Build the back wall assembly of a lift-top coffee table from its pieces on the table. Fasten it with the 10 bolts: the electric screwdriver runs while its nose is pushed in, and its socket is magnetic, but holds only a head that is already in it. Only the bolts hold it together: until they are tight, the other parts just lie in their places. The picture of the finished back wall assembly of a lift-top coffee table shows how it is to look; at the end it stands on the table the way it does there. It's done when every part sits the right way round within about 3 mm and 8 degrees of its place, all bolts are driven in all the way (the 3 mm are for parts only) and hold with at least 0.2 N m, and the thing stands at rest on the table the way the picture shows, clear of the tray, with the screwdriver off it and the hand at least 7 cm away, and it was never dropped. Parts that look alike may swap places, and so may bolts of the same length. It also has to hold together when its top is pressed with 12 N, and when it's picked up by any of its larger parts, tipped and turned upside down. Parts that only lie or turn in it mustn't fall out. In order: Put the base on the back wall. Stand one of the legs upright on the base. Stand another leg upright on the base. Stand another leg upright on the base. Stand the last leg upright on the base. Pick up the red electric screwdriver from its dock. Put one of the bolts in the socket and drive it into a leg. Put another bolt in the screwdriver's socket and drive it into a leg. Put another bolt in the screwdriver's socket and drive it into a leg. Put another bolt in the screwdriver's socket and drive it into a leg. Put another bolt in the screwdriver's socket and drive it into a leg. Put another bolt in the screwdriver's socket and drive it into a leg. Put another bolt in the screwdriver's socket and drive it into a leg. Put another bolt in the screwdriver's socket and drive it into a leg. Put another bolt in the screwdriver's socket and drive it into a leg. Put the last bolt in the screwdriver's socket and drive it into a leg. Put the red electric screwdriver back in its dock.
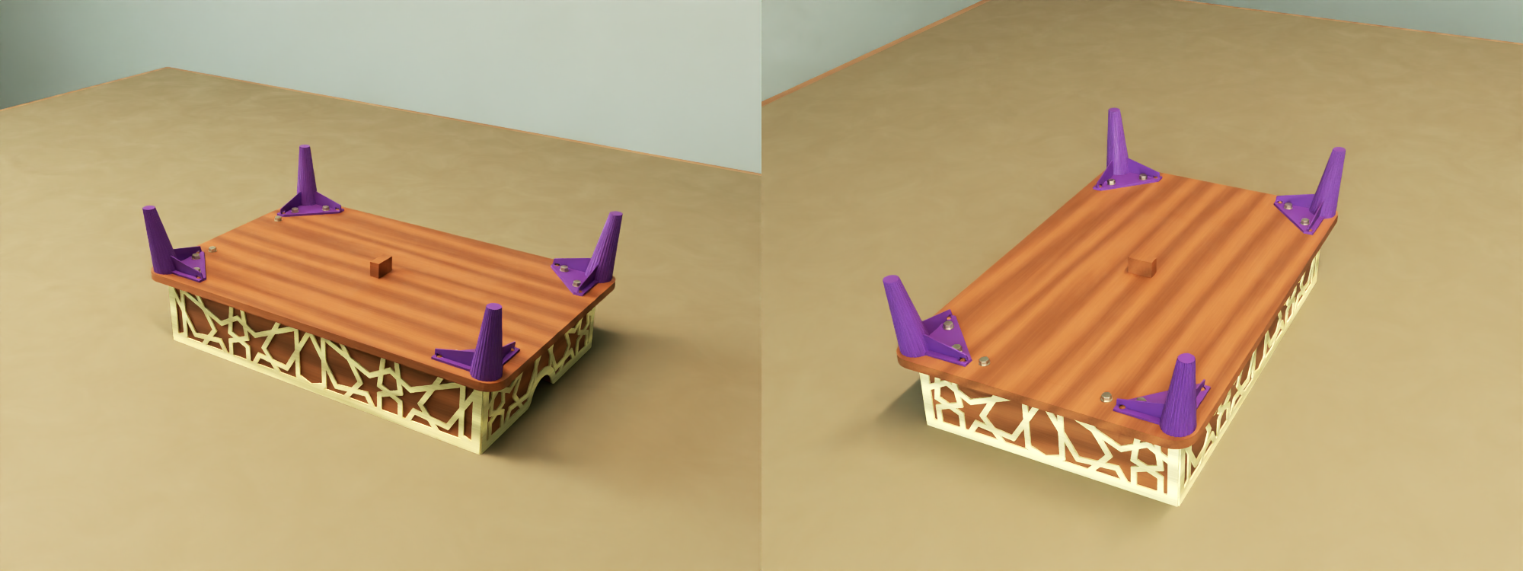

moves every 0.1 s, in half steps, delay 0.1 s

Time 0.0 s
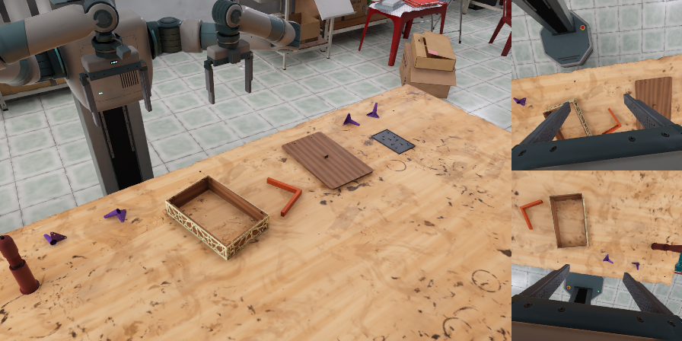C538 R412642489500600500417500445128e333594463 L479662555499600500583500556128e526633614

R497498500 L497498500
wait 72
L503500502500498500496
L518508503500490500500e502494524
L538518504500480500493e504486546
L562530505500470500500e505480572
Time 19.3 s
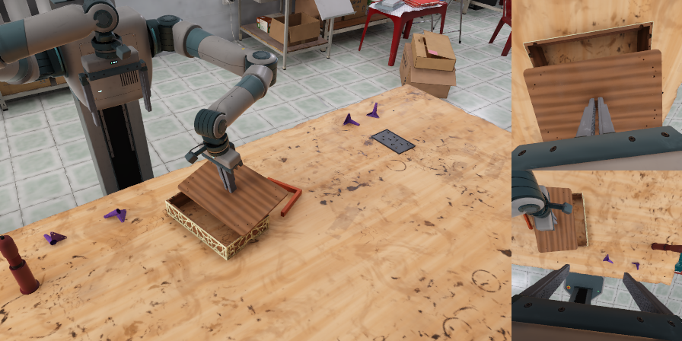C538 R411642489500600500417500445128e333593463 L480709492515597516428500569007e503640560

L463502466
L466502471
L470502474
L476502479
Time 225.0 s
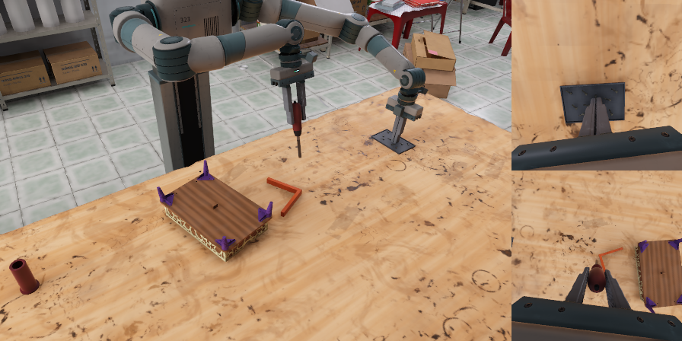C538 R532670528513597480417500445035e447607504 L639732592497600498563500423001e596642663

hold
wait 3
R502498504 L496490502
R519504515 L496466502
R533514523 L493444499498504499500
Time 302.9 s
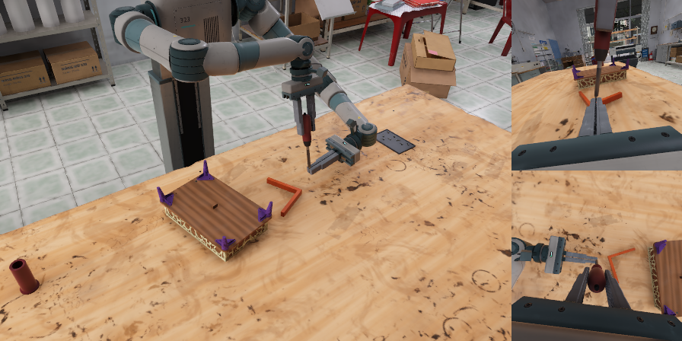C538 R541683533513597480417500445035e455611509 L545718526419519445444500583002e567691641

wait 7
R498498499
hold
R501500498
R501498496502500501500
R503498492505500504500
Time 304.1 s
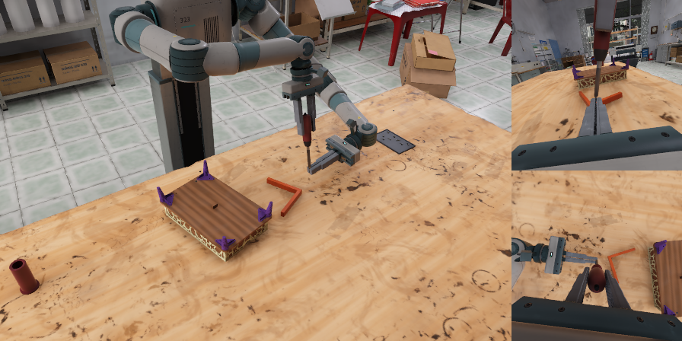C538 R541683533513597480417500445035e456611509 L545718526419519445444500583002e567691641

R507496485514498508500
R511494476520500513500
R516494469527500518500
R520496468528500519500
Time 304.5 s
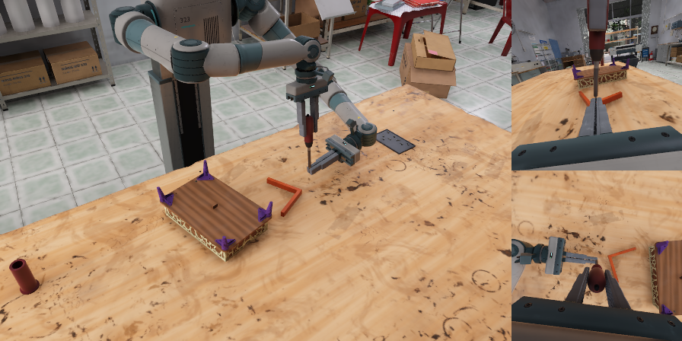C538 R543682530508599488417500445035e457611510 L545718526419520445444500583002e567691642

R517496475523512516500
R508498486514526508500
R501498496506542502500
R497498500502550501500
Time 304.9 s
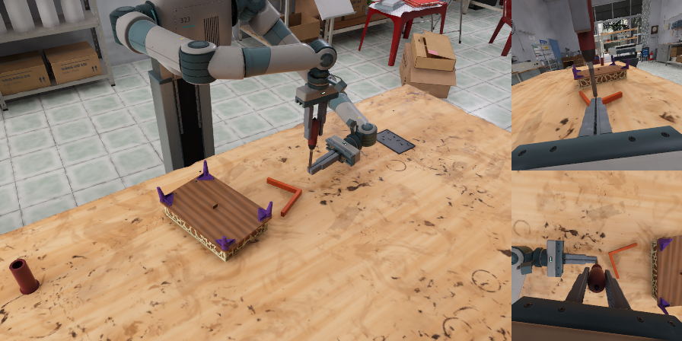C538 R546682526500600500413500451035e461614514 L546718526419519445444500583002e567691642

R496496499500554500500
R497498500500554500500
R497498500500556500500
R497498500500556500500
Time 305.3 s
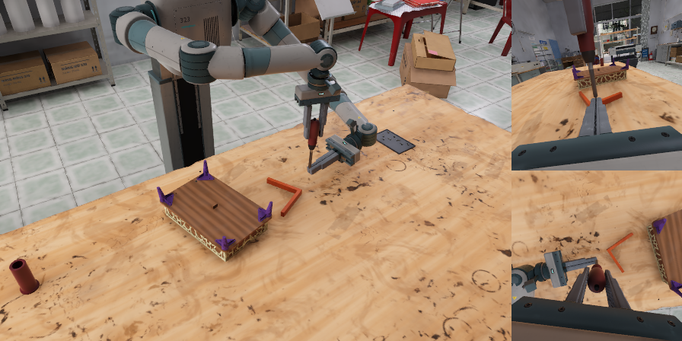C538 R546682526499600500403500476035e461614514 L545718526419519445444500583001e567691641

R497496500500556500500
R497496500500554500500
R497496500500554500500
R497496500498554499500
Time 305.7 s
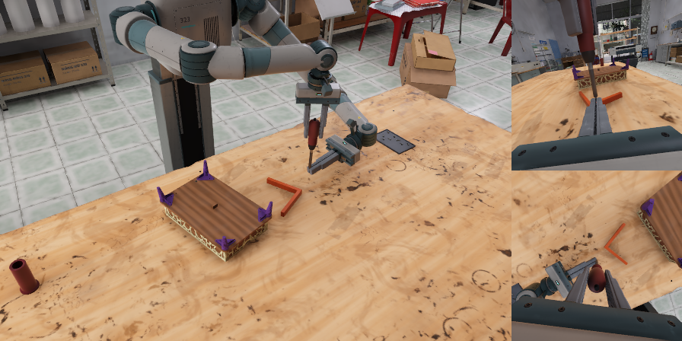C538 R546682526499600500400499505035e461614514 L545718526419519445444500583001e567691641

R497496500498556499500
R497496500498556499500
R497496500500556500500
R497496500500556500500
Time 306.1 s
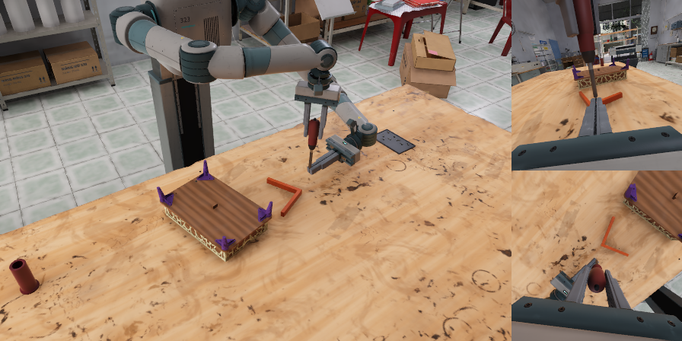C538 R546682526499600500406499534035e461613514 L546718526419519445444500583002e567691641

R497496500498554499500
R497496500498554499500
R496496499498542499500
R496496499498528499500
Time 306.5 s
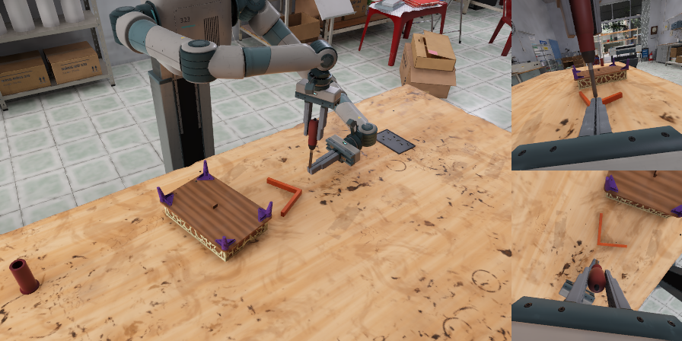C538 R546682526499600500419499559035e461613514 L546718526419519445444500583001e567691641

hold
R497496500
hold
hold
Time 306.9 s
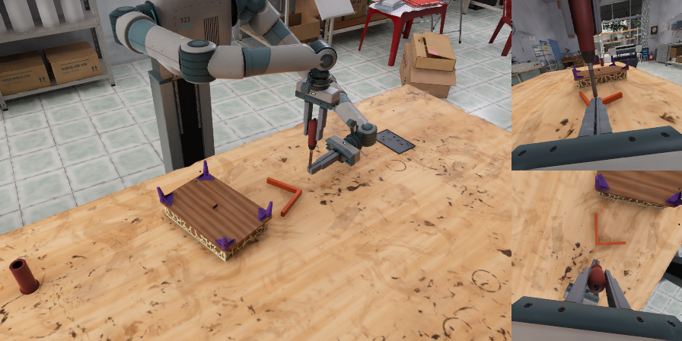C538 R546682526500600500425500566035e461613514 L545718526419519445444500583002e567691641

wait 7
R497494500
hold
hold
hold
hold
hold
hold
L496498502500500500514
L496498502500500500505
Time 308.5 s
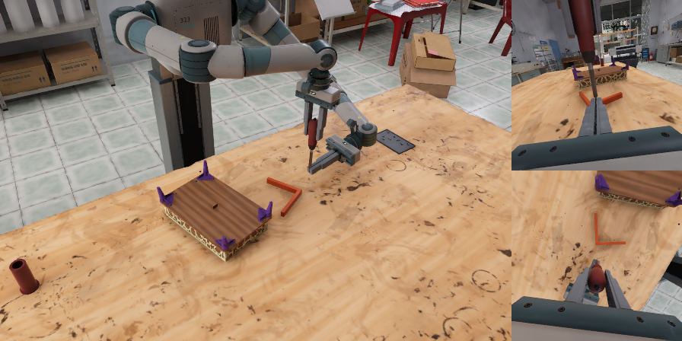C538 R546682526500600500425500566035e461613514 L546718526419519445444500583002e567691641

hold
hold
R497494500
R497488500
R497480500
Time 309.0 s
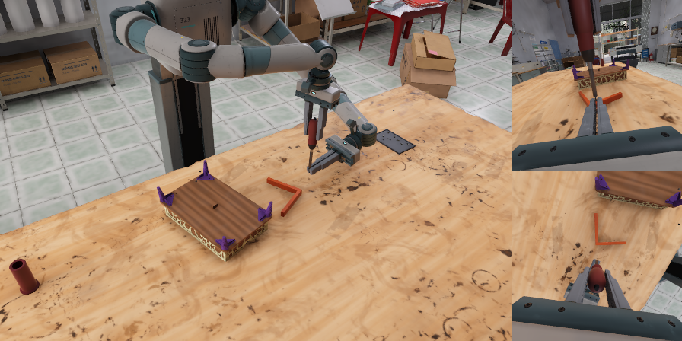C538 R546682526500600500425500566035e461613514 L545718526419519445444500583004e567691642

R497472500
R497468500 L499498502
R496466502 L504498505
R496468502 L511498509
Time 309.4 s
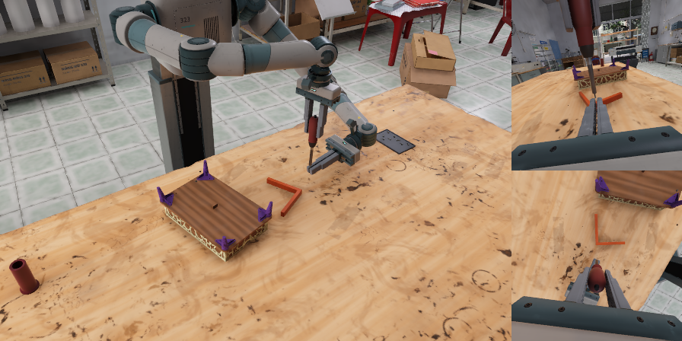C538 R546679526500600500425500566035e461611514 L545718526419519445444500583004e567691642

L519498515
L522496517
hold
hold
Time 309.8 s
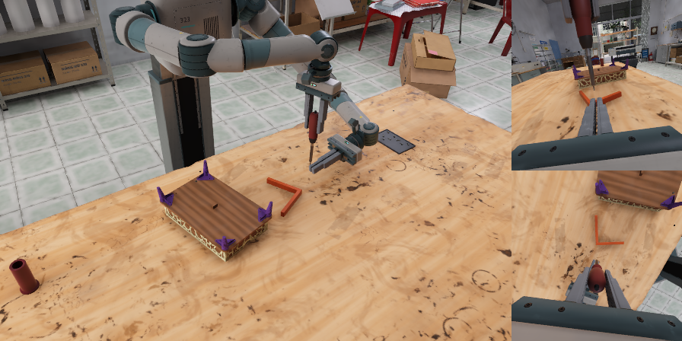C538 R546676526500600500425500566035e461609514 L548718528419519445444500583004e568690642

hold
L499498502
hold
hold
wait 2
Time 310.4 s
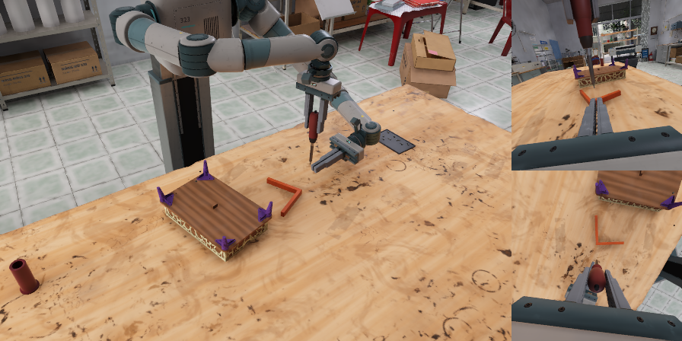C538 R546676526500600500425500566035e461609514 L549718529419519445444500583004e568690643

hold
hold
hold
hold
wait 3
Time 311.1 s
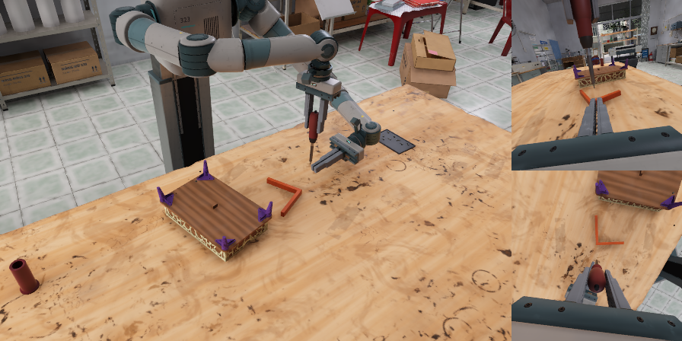C538 R546676526500600500425500566035e461609514 L549718529419519445444500583004e568690643

hold
hold
hold
hold
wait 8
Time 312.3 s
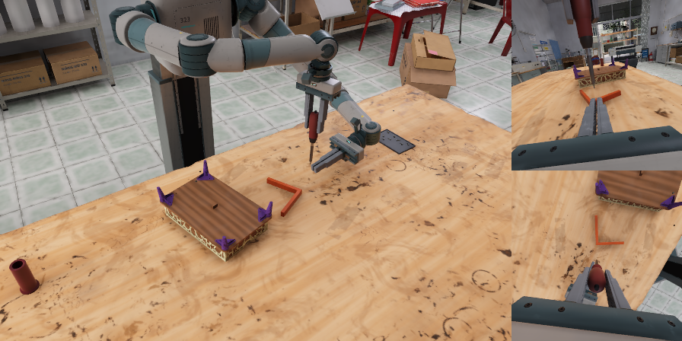C538 R546676526500600500425500566035e461609514 L549718529419519445444500583004e568690643

hold
hold
hold
hold
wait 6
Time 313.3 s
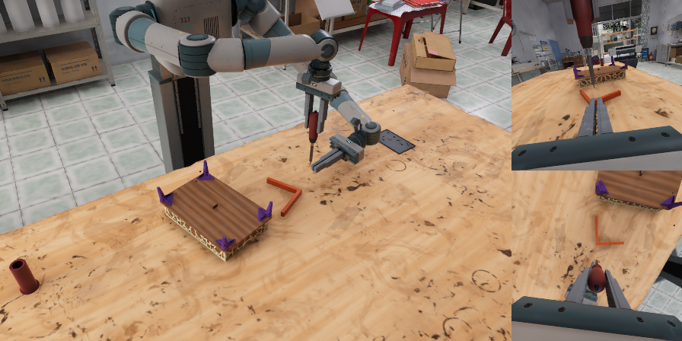C538 R546676526500600500425500566035e461609514 L549718529419519445444500583004e568690643

hold
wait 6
R496492502 L499494502
R490472500 L513484513501500498500
R477454497 L530474523507500498500
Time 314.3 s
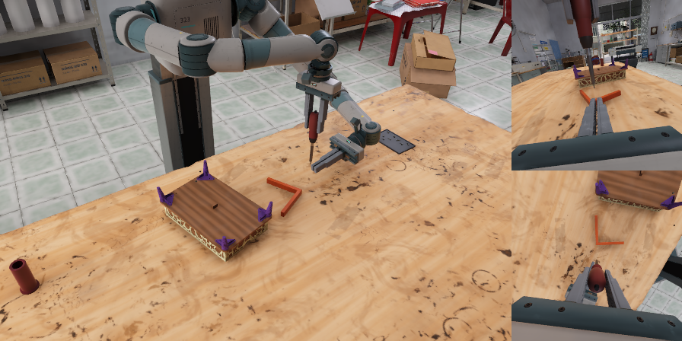C538 R546676526500600500425500566035e461609514 L549718529419519445444500583004e568690643

R446450488501498498500 L549472535518498496500
R413460478 L560478544531496493500
R385478469502496501500 L569488548542494492500
R370488462 L572494551547494491500
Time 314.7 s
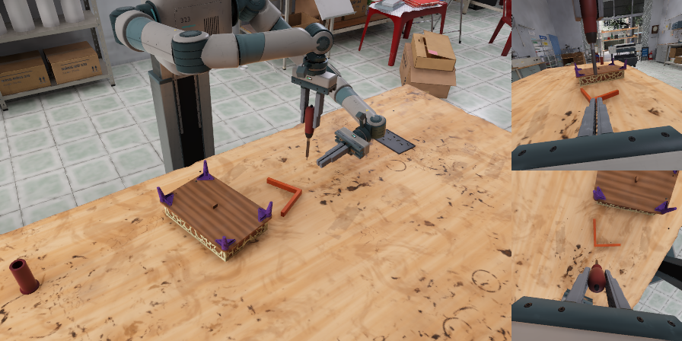C538 R540670525500600499424501565035e456606510 L555714533419524446443495582004e573686646

R361496461 L576496552549492490500
R358498461502498501500 L578498553549490490500
R359498464502498501500 L578498553549490490500
R360500465502496501500 L578498553549488490500
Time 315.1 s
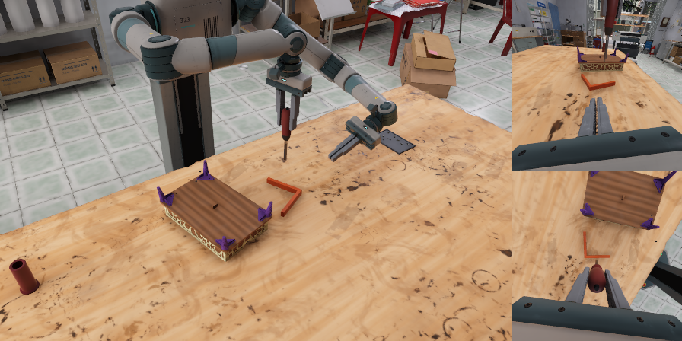C538 R521669519500600500423500564035e438605499 L567714540423540451440478577004e580677650

R360500468 L575500553550486488500
R360502468502496501500 L577500554548486487504
R360502468e368504471 L577498554547484486500
R360502465 L576498556547484486500
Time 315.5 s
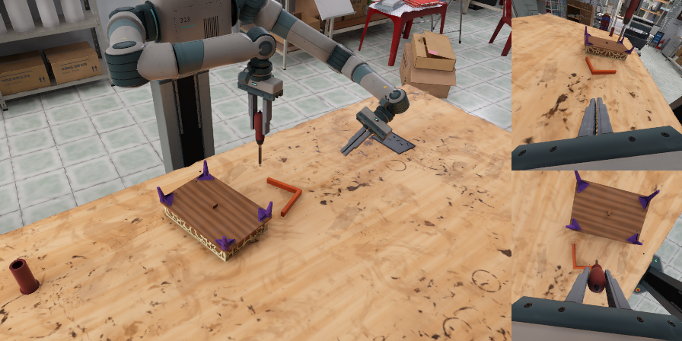C538 R500669514500600500422500563035e418606492 L579714548429556458433463565005e586668651

R361504463500496500500 L577498554547482486500
R364504463 L575498553545480484500
R364502463 L577496554545480484500
R361502463500498503500 L578496556543478483500
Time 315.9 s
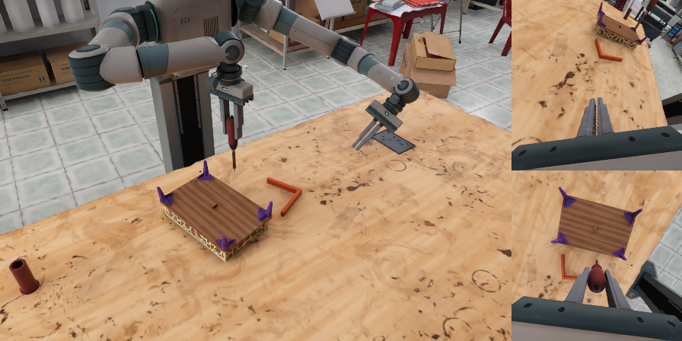C538 R480670509501600500421501562035e397607489 L590715556436570468425454548005e590660652

R363500462500496503500e365508511 L578494556543478480500
R364500463 L581494555543478480500e512456481
R366500464 L583492557542476479500
R368500468500498500500 L583490557542476479500
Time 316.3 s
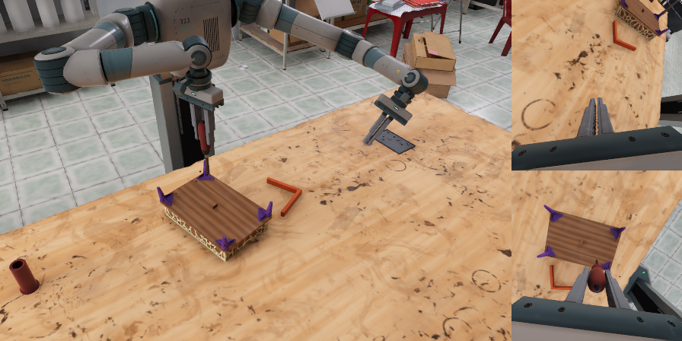C538 R460671503500600500420500560035e375609490 L603715564446581478417453529005e592654651

R381514474500498500500 L580492557540474478500
R400528478 L578492556538474477503
R431544487 L577492557537474475500
R461552492 L578494556537474475500
